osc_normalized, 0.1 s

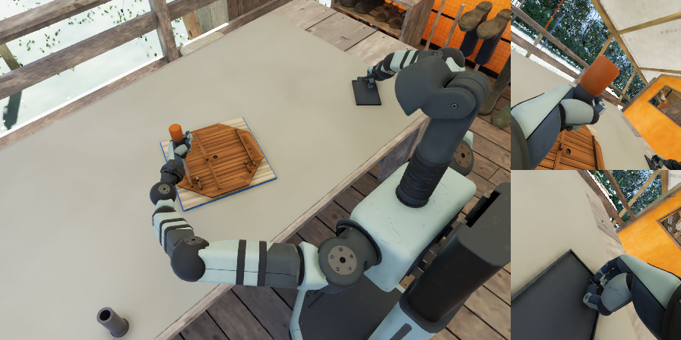R 552 -597 2, 9 -9 -99, 71 -69 13, 2, tips 14 29 90, 15 51 92, 6 36 62, -8 34 55. L 618 193 207, -2 -100 5, -100 2 0, 0, tips 30 -53 86, 17 -31 58, 5 -30 57, -8 -28 51. Base. Camera -74 531 994, 48 -39 -79, -66 -75 -4

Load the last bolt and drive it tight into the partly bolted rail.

[-0.001, 0.003, 0.001, 0.000, 0.000, 0.000, 0.95, 0.000, 0.000, 0.000, 0.000, 0.000, 0.000, 0.000, 0.000, 0.000, 0.000, 0.000, 0.000, 0.000, 0.000, 0.000, 0.000, 0.000, 0.000, 0.99, 0.000, 0.000, 0.000, 0.000, 0.000, 0.000, 0.000, 0.000, 0.000, 0.000, 0.000, 0.000, 0.000, 0.000, 0.000]
